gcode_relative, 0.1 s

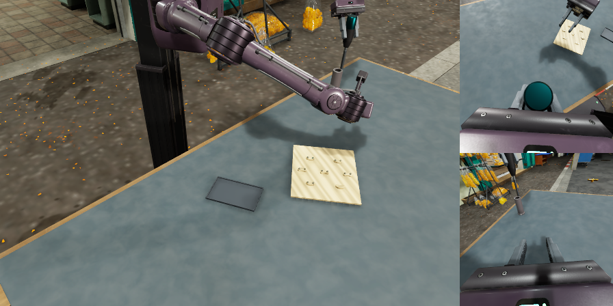R 633 -144 161, 9 87 -48, 99 -10 0, 40. L 589 182 262, 27 -51 -81, -88 -48 0, 35. Base. Camera 550 -1186 772, -23 74 -64, 96 29 -1

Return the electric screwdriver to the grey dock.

T2 G91 G1 X-3.6 Y6.2 Z-0.2 A-0.1 B-0.1 C0.3 S0.0
